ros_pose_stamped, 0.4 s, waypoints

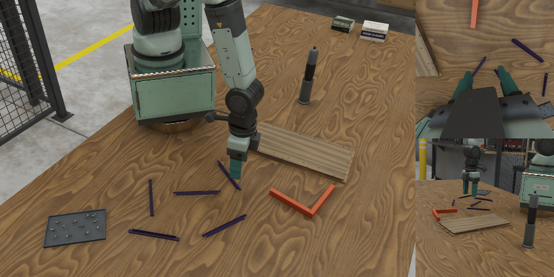R 373 118 91, -1 0 -100, 85 -53 0, 60. Camera 1068 -148 809, -74 19 -65, 24 97 1
pose: {position: {x: 0.3732, y: 0.1184, z: 0.0913}, orientation: {x: -0.875, y: -0.484, z: 0.002, w: 0.001}}
gripper: {position: 0.0600}

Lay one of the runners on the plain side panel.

pose: {position: {x: 0.4243, y: -0.0390, z: 0.1004}, orientation: {x: -0.860, y: -0.510, z: 0.003, w: -0.001}}
